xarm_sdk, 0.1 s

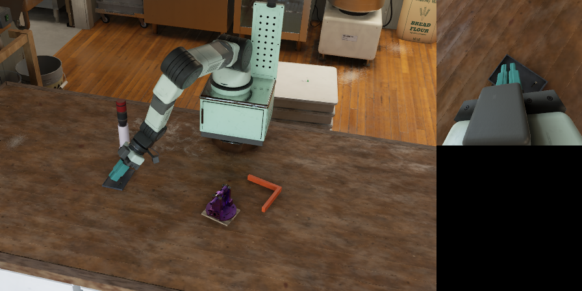R 378 -364 28, 47 -52 -71, -74 -67 0, 6. Camera 1693 292 1228, -79 -17 -59, -23 97 3
arm.set_servo_cartesian([377.7, -364.2, 28.4, 179.7, -44.9, -47.5])
arm.set_gripper_position(56)

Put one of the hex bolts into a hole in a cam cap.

arm.set_servo_cartesian([381.3, -352.4, 53.1, 179.7, -42.7, -49.0])
arm.set_gripper_position(2)
